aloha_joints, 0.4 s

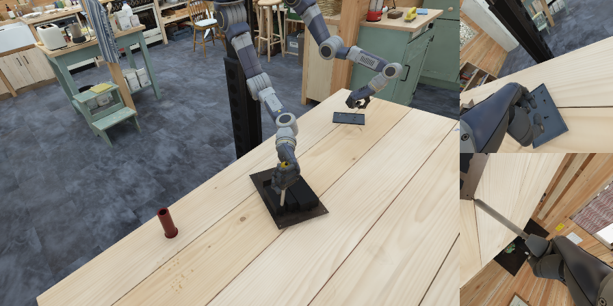R joints 13 39 20 47 -87 -26 -15, 624 -590 978, -2 -99 -13, 98 0 -18, 0, tips 36 65 102, 20 35 71, 6 34 70, -9 31 65, -22 30 62. L joints 7 45 -8 32 23 -109 -152, 470 201 809, 1 0 -100, 87 49 1, 4, tips 18 -33 106, 18 -61 108, 6 -43 74, -10 -40 66, -21 -39 59. Torso joints 677. Base. Camera 1006 -996 1562, -63 46 -62, 66 74 -12
[0.116, 0.780, -0.147, 0.556, 0.403, -1.898, -2.651, 0.04, 0.018, -0.033, 0.106, 0.018, -0.061, 0.108, 0.006, -0.043, 0.074, -0.010, -0.040, 0.066, -0.021, -0.039, 0.059, 0.227, 0.680, 0.358, 0.824, -1.514, -0.454, -0.270, 0.00, 0.036, 0.065, 0.102, 0.020, 0.035, 0.071, 0.006, 0.034, 0.070, -0.009, 0.031, 0.065, -0.022, 0.030, 0.062, 0.677, 0.000, 0.000, 0.000]

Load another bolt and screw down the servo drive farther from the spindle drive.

[0.116, 0.779, -0.147, 0.557, 0.403, -1.898, -2.651, 0.03, 0.018, -0.033, 0.106, 0.017, -0.061, 0.108, 0.006, -0.044, 0.074, -0.010, -0.040, 0.065, -0.021, -0.039, 0.059, 0.287, 0.680, 0.253, 0.697, -1.686, -0.469, 0.001, 0.00, 0.034, 0.069, 0.099, 0.022, 0.043, 0.054, 0.006, 0.043, 0.058, -0.010, 0.042, 0.056, -0.021, 0.040, 0.049, 0.677, 0.000, 0.000, 0.000]
